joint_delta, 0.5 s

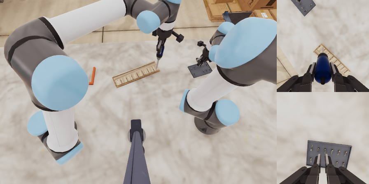R joints -27 -3 139 135 87 131, 435 -446 65, 2 5 -100, 37 -93 -4, 10. L joints 46 26 74 100 90 -69, 430 -155 235, 0 1 -100, -91 42 0, 36. Camera -100 -3 841, 41 -2 -91, -6 -100 0

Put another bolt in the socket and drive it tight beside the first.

R508545523576530544500 L500500499498500500490
